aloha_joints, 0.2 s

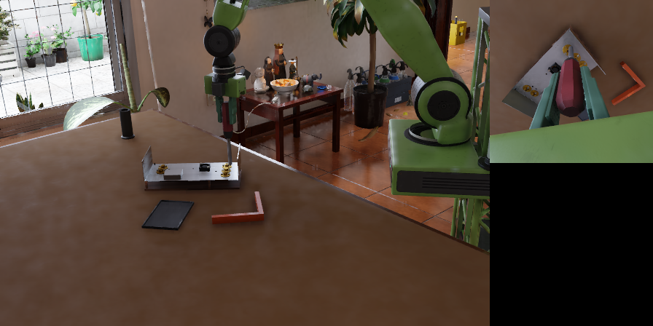R joints -1 30 131 0 20 -70, 641 12 170, 0 0 -100, -94 33 0, 28. Torso joints 632. Base. Camera 256 1571 725, 20 -90 -39, -98 -19 -4
[-0.019, 0.518, 2.279, 0.004, 0.345, -1.223, 0.27, 0.632, 0.000, 0.000, 0.000]

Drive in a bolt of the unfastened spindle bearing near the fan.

[-0.018, 0.525, 2.281, 0.014, 0.336, -1.235, 0.00, 0.632, 0.000, 0.000, 0.000]
